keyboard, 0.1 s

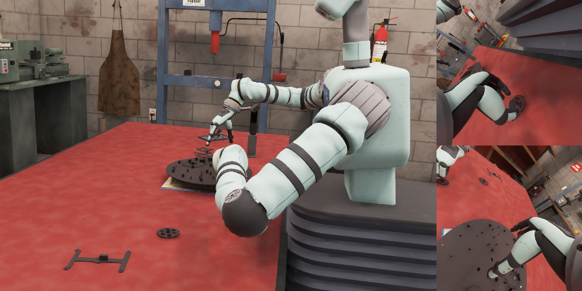R 22 347 1403, 0 100 0, -82 0 -57, 61, tips 13 -10 103, 13 89 104, 5 37 63. L 94 476 1104, 0 100 1, -38 1 -92, 7, tips 15 -26 90, 15 -53 92, 5 -36 62. Base. Camera 501, 1 25 97, 100 -5 0

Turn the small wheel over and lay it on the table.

R> x1 L> f2
